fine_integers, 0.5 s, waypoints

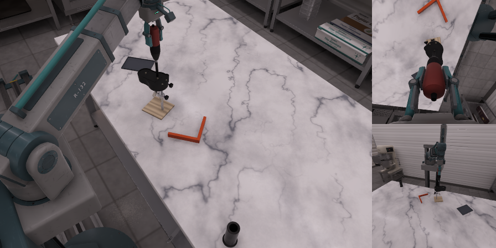R 561 271 361, 0 -1 -100, -98 -22 0, 37. Base. Camera 136 -548 972, 37 54 -76, 82 -57 0
56119,27094,36080,24502,-19580,62,3693,0,0,0

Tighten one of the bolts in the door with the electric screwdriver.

55927,26908,36155,24507,-19584,198,10,0,10,0
